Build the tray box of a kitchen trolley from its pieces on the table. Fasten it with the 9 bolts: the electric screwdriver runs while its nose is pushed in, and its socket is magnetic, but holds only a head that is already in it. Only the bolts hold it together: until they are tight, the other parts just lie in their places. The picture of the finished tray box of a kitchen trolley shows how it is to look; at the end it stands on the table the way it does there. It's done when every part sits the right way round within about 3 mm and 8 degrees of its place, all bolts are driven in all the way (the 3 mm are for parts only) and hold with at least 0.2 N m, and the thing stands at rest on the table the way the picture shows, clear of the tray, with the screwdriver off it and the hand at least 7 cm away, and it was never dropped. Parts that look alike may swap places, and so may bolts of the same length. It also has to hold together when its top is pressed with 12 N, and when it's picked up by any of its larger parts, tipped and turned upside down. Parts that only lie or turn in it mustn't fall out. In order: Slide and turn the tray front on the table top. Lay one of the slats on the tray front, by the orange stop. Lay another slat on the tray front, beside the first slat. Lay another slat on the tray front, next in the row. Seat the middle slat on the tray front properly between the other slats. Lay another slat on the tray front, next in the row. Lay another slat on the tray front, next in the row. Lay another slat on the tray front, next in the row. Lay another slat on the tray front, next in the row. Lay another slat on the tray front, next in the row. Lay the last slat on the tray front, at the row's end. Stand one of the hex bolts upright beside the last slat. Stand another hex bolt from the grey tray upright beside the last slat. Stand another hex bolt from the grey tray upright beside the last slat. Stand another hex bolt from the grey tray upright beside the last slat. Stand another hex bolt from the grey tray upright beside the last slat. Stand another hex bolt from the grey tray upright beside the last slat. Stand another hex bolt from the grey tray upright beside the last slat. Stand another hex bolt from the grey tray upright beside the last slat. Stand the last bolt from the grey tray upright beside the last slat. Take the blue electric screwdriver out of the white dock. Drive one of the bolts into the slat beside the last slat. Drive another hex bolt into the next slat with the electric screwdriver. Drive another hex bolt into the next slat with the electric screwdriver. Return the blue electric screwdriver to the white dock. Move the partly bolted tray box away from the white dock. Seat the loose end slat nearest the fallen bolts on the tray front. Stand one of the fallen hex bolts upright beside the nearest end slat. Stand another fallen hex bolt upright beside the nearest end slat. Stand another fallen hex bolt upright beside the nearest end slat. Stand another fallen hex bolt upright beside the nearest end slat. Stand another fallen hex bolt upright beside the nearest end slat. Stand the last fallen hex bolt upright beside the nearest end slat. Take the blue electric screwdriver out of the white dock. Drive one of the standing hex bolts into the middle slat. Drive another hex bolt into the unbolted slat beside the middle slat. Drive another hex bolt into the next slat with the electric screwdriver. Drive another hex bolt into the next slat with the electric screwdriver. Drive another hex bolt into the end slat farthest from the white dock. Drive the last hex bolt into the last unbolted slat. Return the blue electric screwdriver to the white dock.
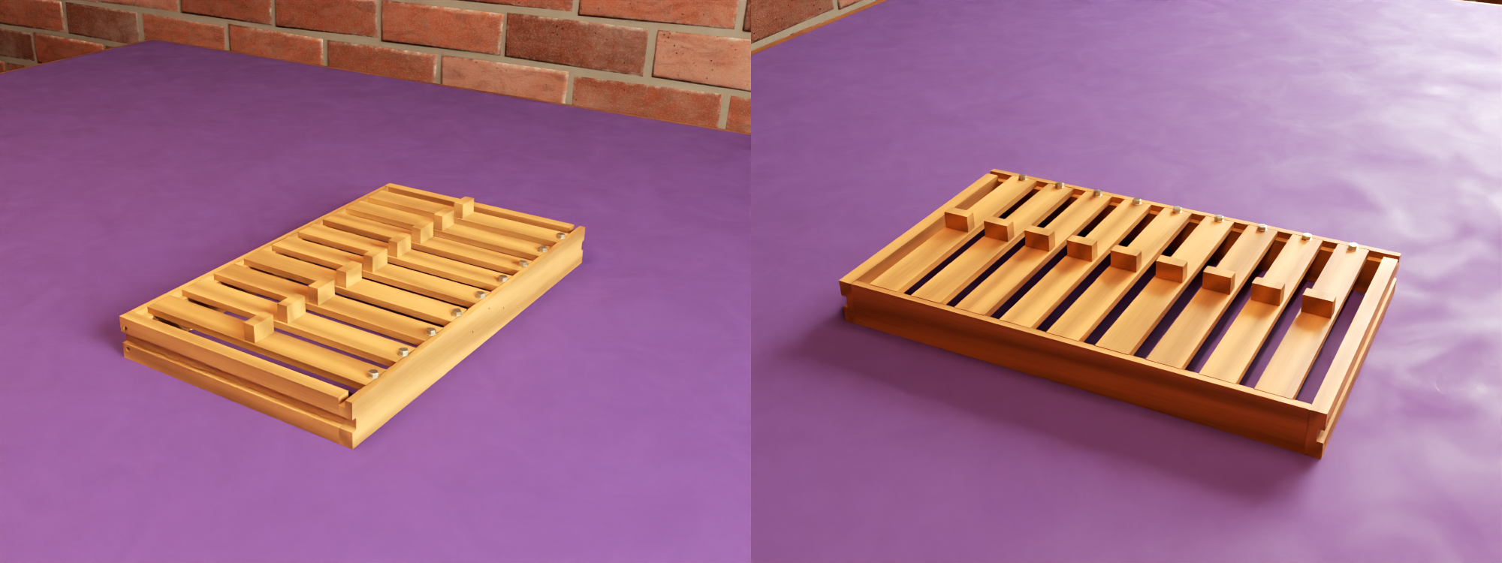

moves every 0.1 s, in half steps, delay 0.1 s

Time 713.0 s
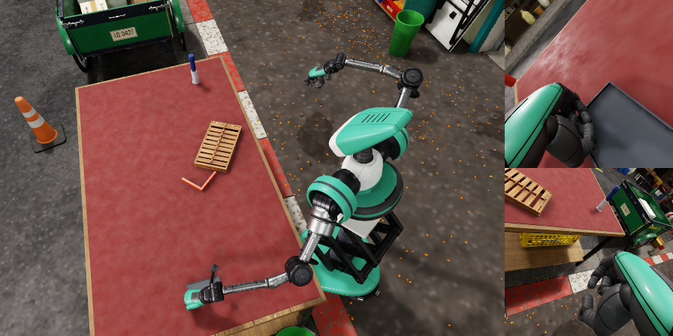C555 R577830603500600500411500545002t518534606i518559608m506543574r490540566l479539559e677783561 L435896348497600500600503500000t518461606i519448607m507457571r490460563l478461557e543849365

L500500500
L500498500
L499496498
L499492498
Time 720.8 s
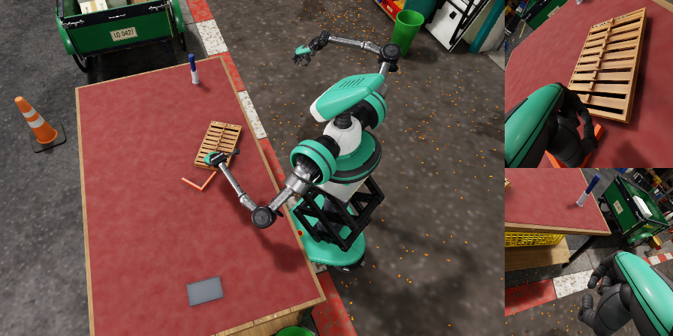C555 R563830647500600500411500545002t518534606i518559608m506543574r490540566l479539559e663783605 L452875511503600498544497410000t518461606i519448607m507457571r490460563l478461557e509848425

L527502602500528500500
L527502602500528500500
L528502604500528500500
L528502604500526500500
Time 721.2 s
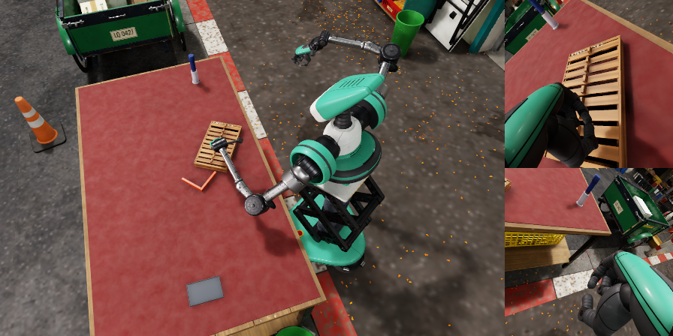C555 R563830647500600500411500545002t518534606i518559608m506543574r490540566l479539559e663783605 L459876536504600496522496402000t518461606i519448607m507457571r490460563l478461557e501851448

L527500602500526500500
L527502602500528500500
L527502602500528500500
L528502601500526500500
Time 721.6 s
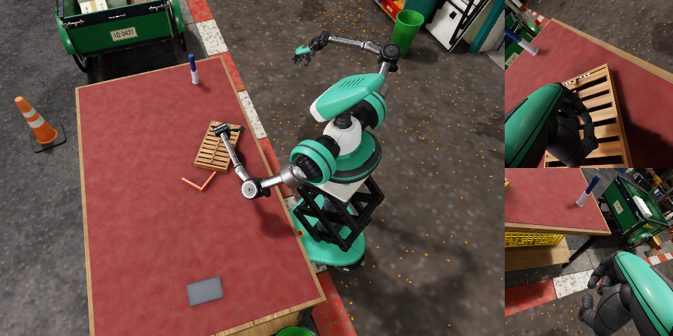C555 R563830647500600500411500545002t518534606i518559608m506543574r490540566l479539559e663783605 L464877556503600495504495400000t518461606i519448607m507457571r490460563l478461557e499850464

L527502600500526500500
L525504596500526500500
L521508580503524501500
L515516563503518501500
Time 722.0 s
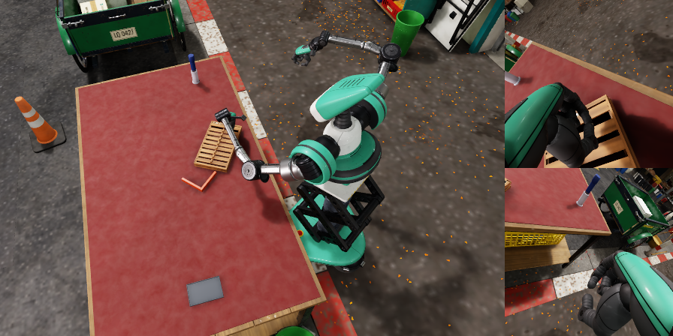C555 R563830647500600500411500545002t518534606i518559608m506543574r490540566l479539559e663783605 L469878577503600493483493402000t518461606i519448607m507457571r490460563l478461557e500845485

L510522541501510502500
L505524520
L501520506
L500514500
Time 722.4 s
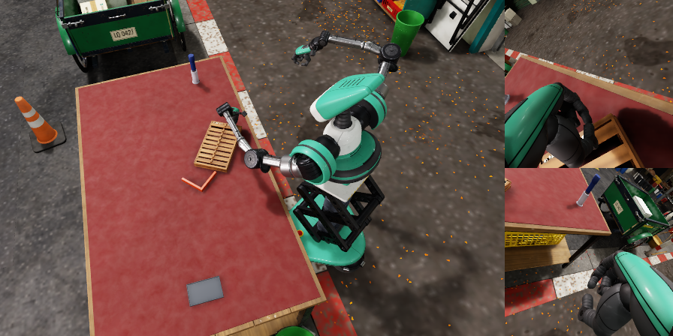C555 R563830647500600500411500545002t518534606i518559608m506543574r490540566l479539559e663783605 L472882587502600493474494404000t518461606i519448607m507457571r490460563l478461557e502841496

L500508500
hold
hold
hold
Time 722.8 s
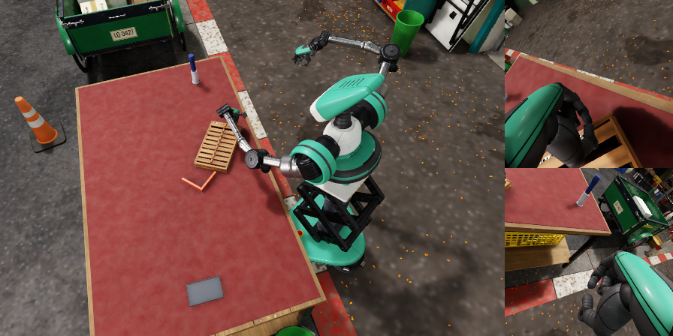C555 R563830647500600500411500545002t518534606i518559608m506543574r490540566l479539559e663783605 L472884587501600493474494404000t518461606i519448607m507457571r490460563l478461557e503841496

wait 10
L500502500
L500506500
L500510500501500497500
L499512498
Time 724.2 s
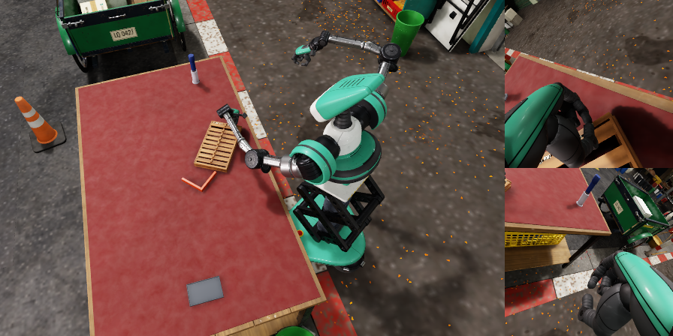C555 R563830647500600500411500545002t518534606i518559608m506543574r490540566l479539559e663783605 L472885587502600494475494403000t518461606i519448607m507457571r490460563l478461557e503841496

L499510498
L499510498
hold
hold
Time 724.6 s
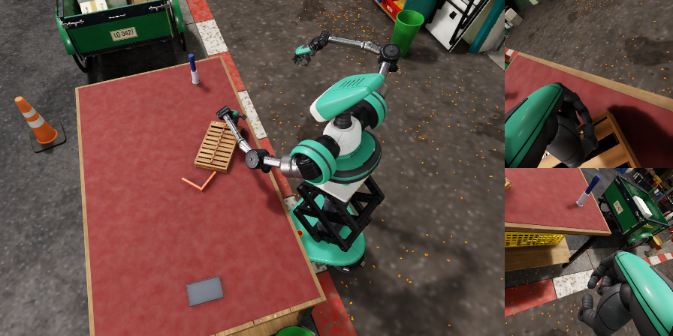C555 R563830647500600500411500545002t518534606i518559608m506543574r490540566l479539559e663783605 L472887587503600494475495403000t518461606i519448607m507457571r490460563l478461557e503842496

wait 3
L502500499
L502502499
hold
L500502500
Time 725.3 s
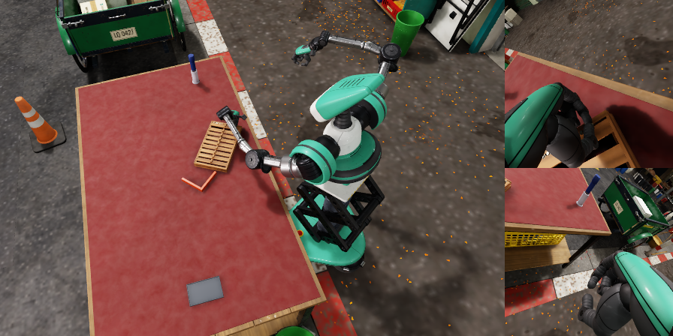C555 R563830647500600500411500545002t518534606i518559608m506543574r490540566l479539559e663783605 L472887587503600494475495403000t518461606i519448607m507457571r490460563l478461557e504842496

L500502500
L500502500
L500502500
L500502500
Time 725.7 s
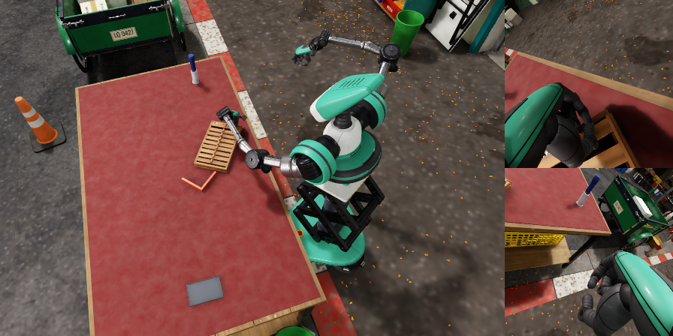C555 R563830647500600500411500545002t518534606i518559608m506543574r490540566l479539559e663783605 L472888587503600494475495403000t518461606i519448607m507457571r490460563l478461557e504842496

L500502500
hold
L500502500
hold
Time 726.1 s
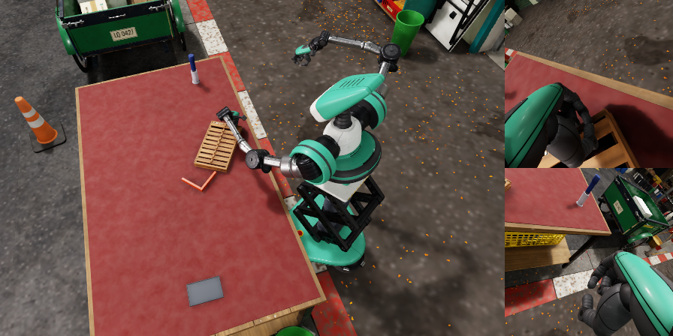C555 R563830647500600500411500545002t518534606i518559608m506543574r490540566l479539559e663783605 L472889587503600494475495403000t518461606i519448607m507457571r490460563l478461557e504842496

L502500499
L502500499
L500502500
L500502500
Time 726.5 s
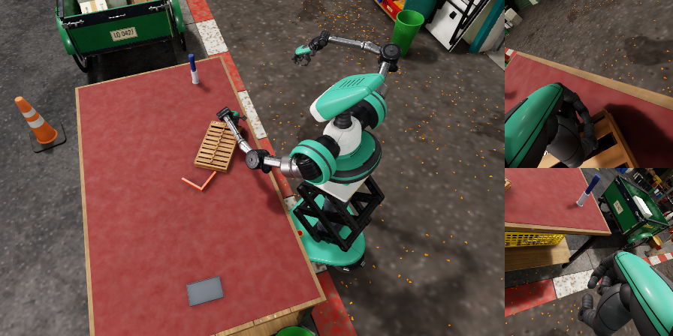C555 R563830647500600500411500545002t518534606i518559608m506543574r490540566l479539559e663783605 L472889587503600494475495403000t518461606i519448607m507457571r490460563l478461557e504843496

L500498500
hold
hold
hold
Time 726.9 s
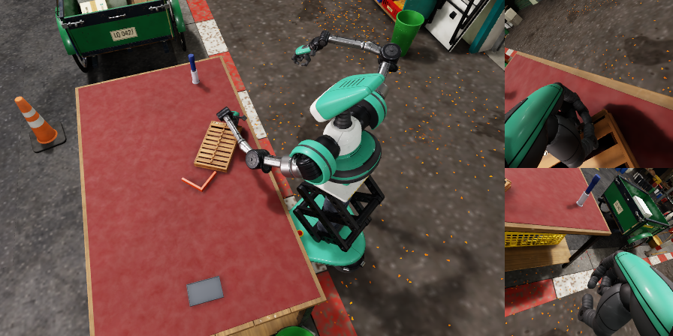C555 R563830647500600500411500545002t518534606i518559608m506543574r490540566l479539559e663783605 L472889587503600494475495403000t518461606i519448607m507457571r490460563l478461557e504842496

hold
hold
hold
hold
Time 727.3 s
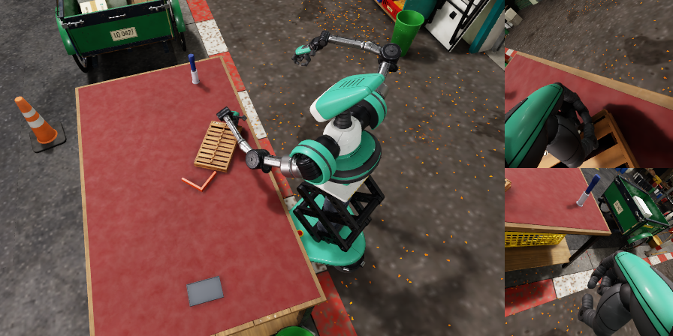C555 R563830647500600500411500545002t518534606i518559608m506543574r490540566l479539559e663783605 L472889587503600494475495403000t518461606i519448607m507457571r490460563l478461557e504842496

hold
Lt500501500i500499500
Lt500502500i500498500
Li500498500
Lt500501500i499496500m500500501r500500501l500500501
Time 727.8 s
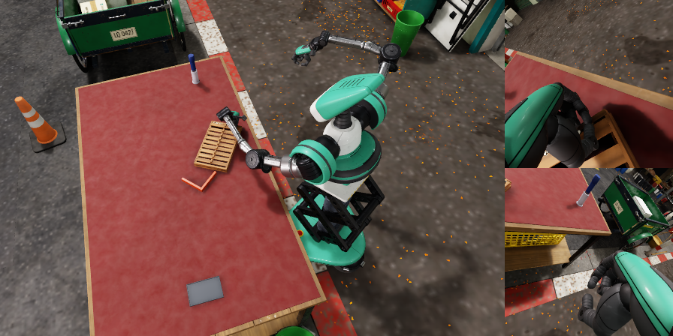C555 R563830647500600500411500545002t518534606i518559608m506543574r490540566l479539559e663783605 L472889587503600494475495403000t518463606i519447607m507457571r490460563l478461557e504842496

Lm500500502r500500502
Ll500500502
Lm500500502r500500502
hold
Ll501500500
hold
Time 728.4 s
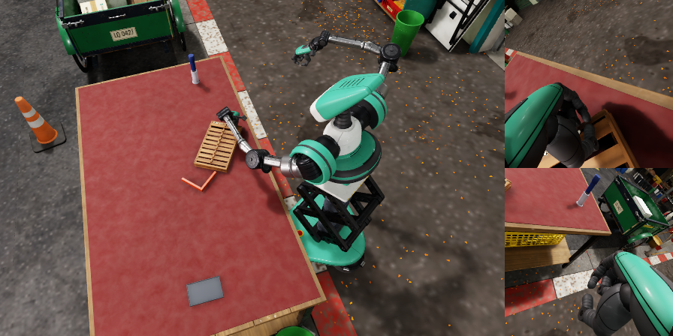C555 R563830647500600500411500545002t518534606i518559608m506543574r490540566l479539559e663783605 L472889587503600494475495403000t518463606i519443607m507457574r490460566l479461559e504842496

hold
L500494500
L499486498
L496476500t500502501i500497501
L486456504
L480436505i500498500
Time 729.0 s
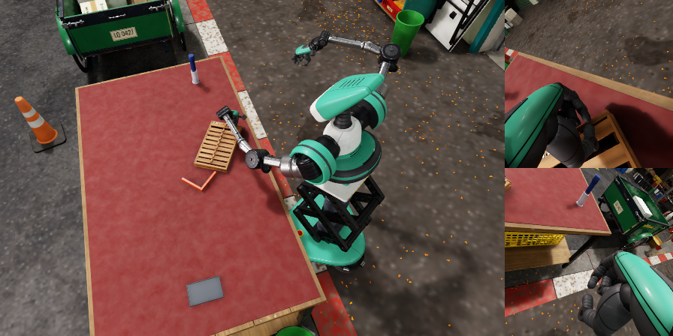C555 R563830647500600500411500545002t518534606i518559608m506543574r490540566l479539559e663783605 L471886587503600494475495403000t518464606i518443608m507457574r490460566l479461559e503842496

L481440507t500501500
L486456504
L492476502
L497490499
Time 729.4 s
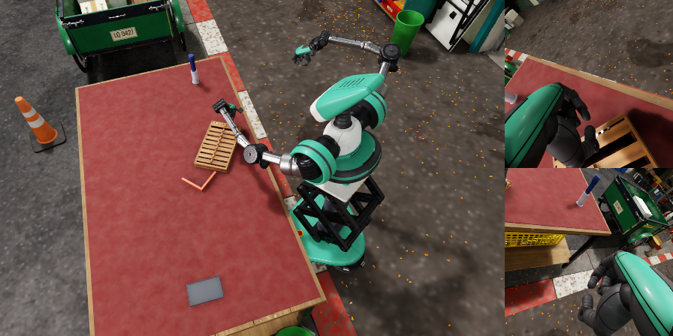C555 R563830647500600500411500545002t518534606i518559608m506543574r490540566l479539559e663783605 L467875588503600494474495403001t518465606i519441608m507457574r490460566l479461559e501835499

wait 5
L500500500
hold
hold
hold
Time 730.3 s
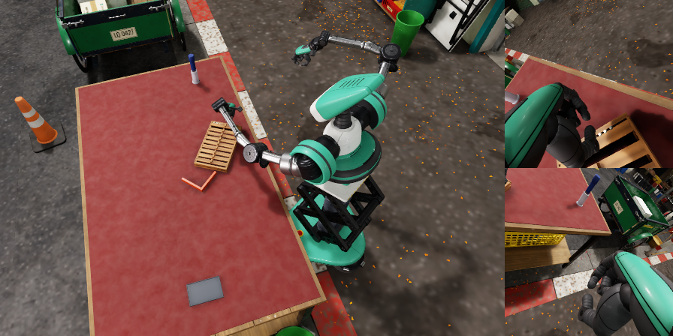C555 R563830647500600500411500545002t518534606i518559608m506543574r490540566l479539559e663783605 L467874588503600494475495403001t518465606i519441608m507457574r490460566l479461559e501834499

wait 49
L499496494
L495492484500496500500
L492482466500490500500
L487472450502484499500
L481460435503478501500
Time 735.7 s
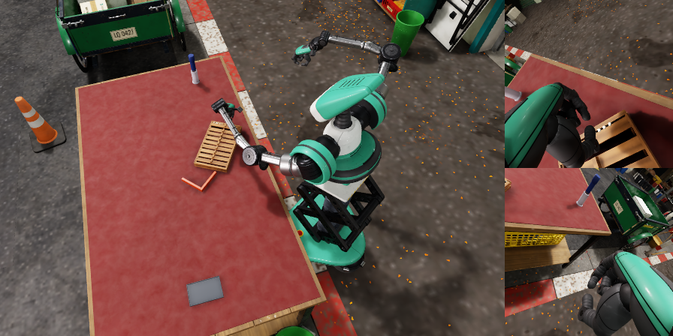C555 R563830648500600500411500545002t518534606i518559608m506543574r490540566l479539559e663783605 L466872585503600494478495403001t518465606i519441608m507457574r490460566l479461559e500837495

L475452424501474502500
L476448419500472500500
L476448419502472499500
L475448417502472499500
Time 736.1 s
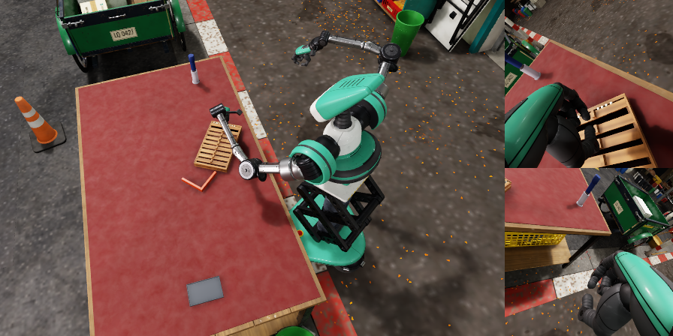C555 R563830647500600500411500545002t518534606i518559608m506543574r490540566l479539559e663783605 L461862569502600496496496400001t518465606i519441608m507457574r490460566l479461559e496842480

L474448416500472500500
L474448416500472500500
L475448417500474500500
L476448419501474502500
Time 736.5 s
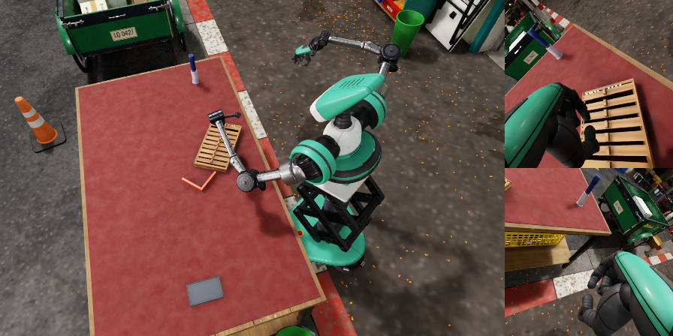C555 R563830647500600500411500545002t518534606i518559608m506543574r490540566l479539559e663783605 L456851551502600498518498402001t518465606i519441608m507457574r490460566l479461559e493842465

L477446416501472502500
L477448416500472500500
L477448416500472500500
L477454423500474500500
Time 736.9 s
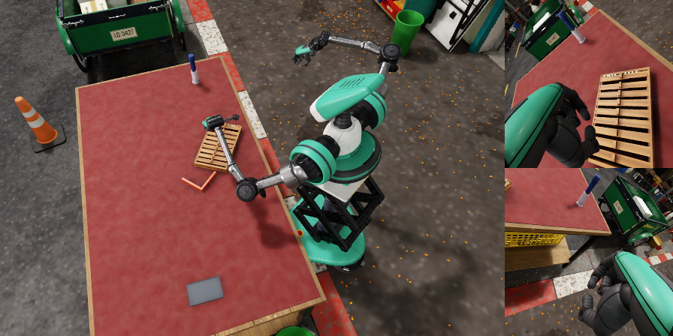C555 R563830647500600500411500545002t518534606i518559608m506543574r490540566l479539559e663783605 L451840534501600500537499407001t518465606i519441608m507457574r490460566l479461559e493840452

L479458436500478500500
L486470452500484500500
L491480468500490500500
L495490484
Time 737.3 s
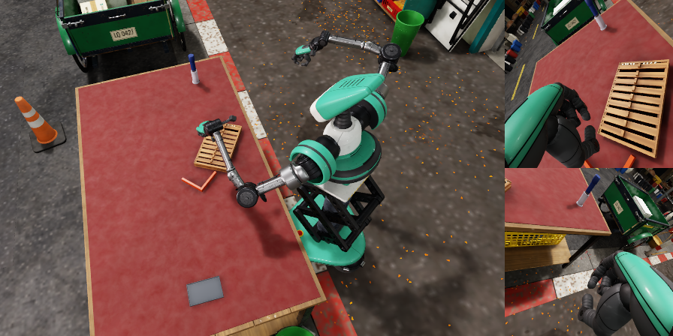C555 R563830647500600500411500545002t518534606i518559608m506543574r490540566l479539559e663783605 L447831519501600501552500415001t518465606i519441608m507457574r490460566l479461559e493836444

L497496495498498501500
L499498498
hold
hold
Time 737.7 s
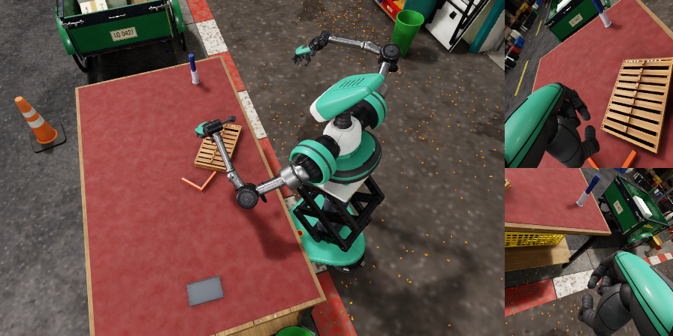C555 R563830647500600500411500545002t518534606i518559608m506543574r490540566l479539559e663783605 L446830517500600500554500416001t518465606i519441608m507457574r490460566l479461559e493836443

hold
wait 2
B502497504
B507491512
B514483523
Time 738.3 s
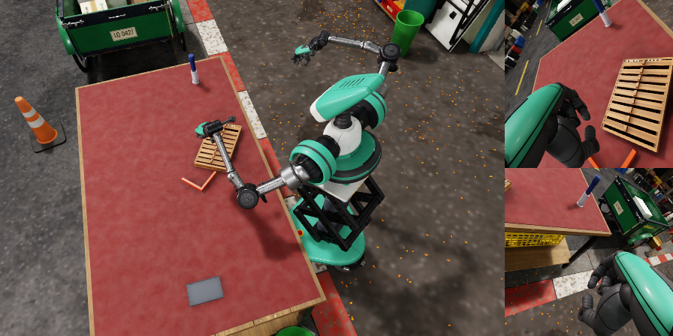C555 R562829647500600500410500544002t518534606i518559608m506543574r490540566l479539559e663783606 L446830516500600500555500416001t518465606i519441608m507457574r490460566l479461559e493836443

B521475533
B528468542
B533463550
B536459556
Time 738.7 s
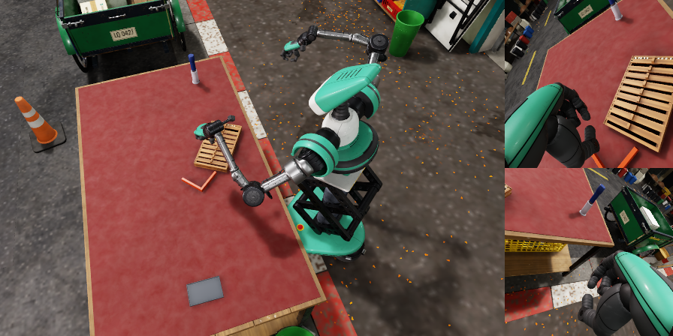C555 R545829658500600500406500534002t518534606i518559608m506543574r490540566l479539559e652783624 L445830515500600500564500423001t518465606i519441608m507457574r490460566l479461559e498836446

B539456560
B541455563
B541455563
B539456560
